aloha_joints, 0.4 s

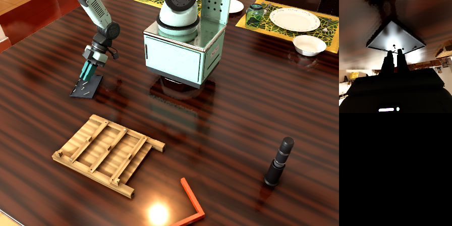R joints 52 64 -18 135 -46 -66 -1, 238 -338 35, 64 -18 -74, 28 96 0, 14. Camera 919 451 813, -61 -34 -71, -49 87 0
[0.903, 1.115, -0.317, 2.357, -0.801, -1.147, -0.019, 0.15]

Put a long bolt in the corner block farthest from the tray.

[0.903, 1.123, -0.315, 2.353, -0.796, -1.148, -0.022, 0.14]
